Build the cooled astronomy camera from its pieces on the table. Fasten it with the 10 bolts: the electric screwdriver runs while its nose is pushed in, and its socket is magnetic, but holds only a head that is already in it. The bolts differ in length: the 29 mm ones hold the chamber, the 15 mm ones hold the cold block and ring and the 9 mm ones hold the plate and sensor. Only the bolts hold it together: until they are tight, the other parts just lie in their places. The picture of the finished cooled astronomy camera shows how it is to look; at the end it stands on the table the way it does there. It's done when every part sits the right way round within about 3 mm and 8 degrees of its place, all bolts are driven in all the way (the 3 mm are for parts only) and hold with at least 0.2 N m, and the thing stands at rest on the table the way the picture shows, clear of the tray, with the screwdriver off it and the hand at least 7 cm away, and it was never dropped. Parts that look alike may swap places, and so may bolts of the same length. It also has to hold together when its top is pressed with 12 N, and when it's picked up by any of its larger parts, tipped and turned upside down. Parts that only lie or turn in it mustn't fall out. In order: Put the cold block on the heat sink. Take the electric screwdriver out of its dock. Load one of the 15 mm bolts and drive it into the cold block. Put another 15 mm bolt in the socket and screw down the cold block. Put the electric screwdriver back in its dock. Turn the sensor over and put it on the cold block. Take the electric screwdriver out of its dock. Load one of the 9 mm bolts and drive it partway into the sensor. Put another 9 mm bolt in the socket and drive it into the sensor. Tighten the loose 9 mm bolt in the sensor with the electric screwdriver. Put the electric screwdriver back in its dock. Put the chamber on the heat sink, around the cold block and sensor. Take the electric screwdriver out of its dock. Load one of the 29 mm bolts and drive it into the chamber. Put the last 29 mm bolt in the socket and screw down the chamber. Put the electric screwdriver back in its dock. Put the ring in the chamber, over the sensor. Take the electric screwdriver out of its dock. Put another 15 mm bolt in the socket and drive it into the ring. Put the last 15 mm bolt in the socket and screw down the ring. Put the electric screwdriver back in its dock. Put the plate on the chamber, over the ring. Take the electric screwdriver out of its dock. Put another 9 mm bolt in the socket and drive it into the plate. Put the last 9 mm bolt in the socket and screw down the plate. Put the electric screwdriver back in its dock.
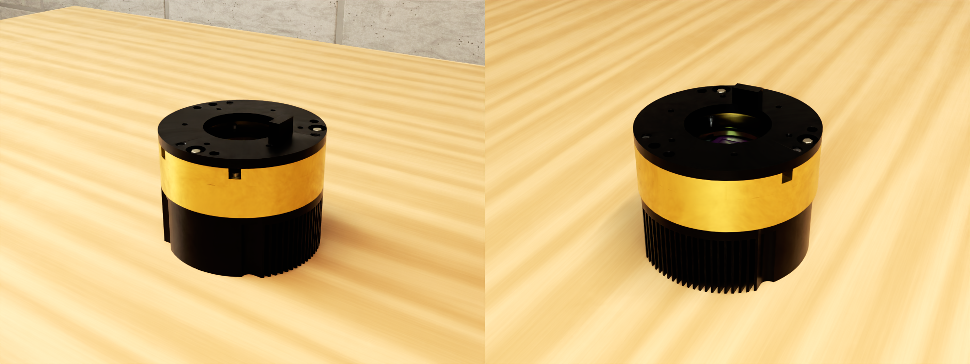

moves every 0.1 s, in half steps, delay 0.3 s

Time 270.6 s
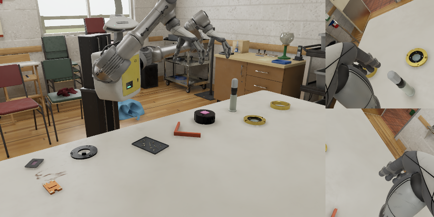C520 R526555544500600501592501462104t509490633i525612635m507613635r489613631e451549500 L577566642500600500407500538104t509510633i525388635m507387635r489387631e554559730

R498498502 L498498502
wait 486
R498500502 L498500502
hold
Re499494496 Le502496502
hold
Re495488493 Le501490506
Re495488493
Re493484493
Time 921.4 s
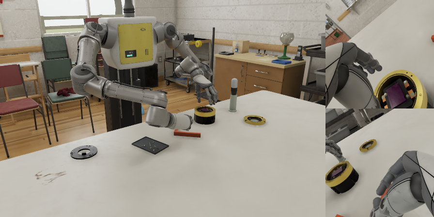C520 R517628538501555584599508493000t518539622i519561624m507547581r489544572e414569522 L556622599517598489441518578082t511494636i524399637m507392636r489394631e565603702

R417526463456490495500 L537496560504520436500t498516498i501498497m500509499r500510500
R418524465456490495500 L539498561507524438500t497518499i501496498m500506499r500510500e532418568
R426522470460492496500 L539502559511530439500
R435520474466494497500 L541502559513532441500t499504500i500501500m500503500r500506500
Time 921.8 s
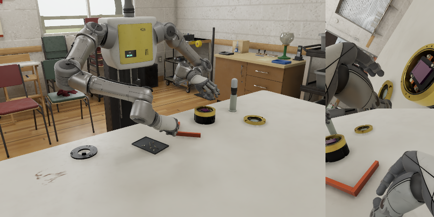C520 R498635528499581559600502499000t518539622i519561624m507547581r489544572e395560519 L566619612563576485466544583041t515469634i524417637m507407635r489399631e568592720

R454516481476494498500 L543502559517534444500t500500501i500501500m500502500r500503500
R471510489484496500500 L545500560520538446500t500499500
R485504494 L547500560524540451500
L548498558527540454500e533374507
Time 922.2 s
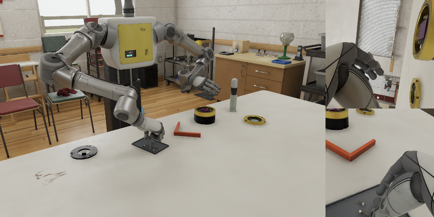C520 R484641520498594535600500504000t518539622i519561624m507547581r489544572e383555520 L575617624586544474505544590062t512488634i525411635m507410635r489409631e575572732

L544496555528536460500
L539494549525532467500
L529494537520524477500
L519494523515514484500
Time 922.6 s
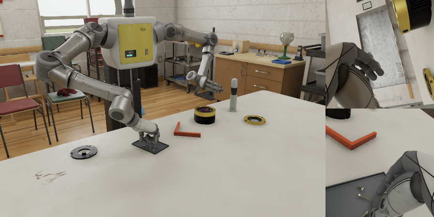C520 R481642519498595530600500506000t518539622i519561624m507547581r489544572e382555521 L584616635586519454543519588061t512488634i525411635m507411635r489410631e581546735

L510496512507506491500
hold
hold
hold
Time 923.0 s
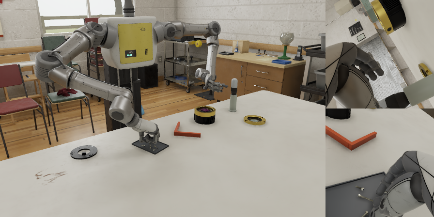C520 R481642519498595531600500506000t518539622i519561624m507547581r489544572e382555521 L589615642581512443558500582061t512488634i525411635m507411635r489410631e582535734

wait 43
L502498500
L507498495498498498500
L514496488496496497500
L523496483497494495500
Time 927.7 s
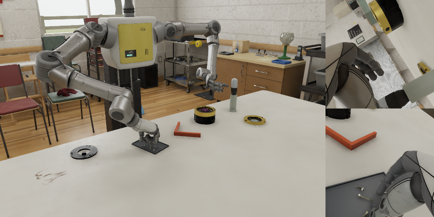C520 R481642519498595531600500506000t518539622i519561624m507547581r489544572e382555521 L590615642581512443558500581061t512488634i525411635m507411635r489410631e582535734

L527496480499494496500
L529498480498496498500
L529498482
L529498484
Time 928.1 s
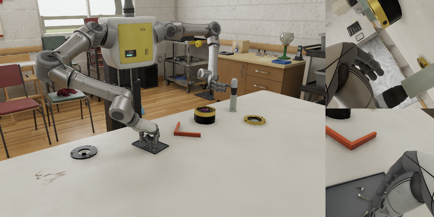C520 R481642519498595531600500506000t518539622i519561624m507547581r489544572e382555521 L595615638583509445555500584061t512488634i525411635m507411635r489410631e583538734

L523498485t501496500i500504500m500504500r500504500
L516498490t501495500i500505500m500505500r500505500
L507496495i500505500m500505500r500505500
L500496498t501496500i500505500m500505500r500505500
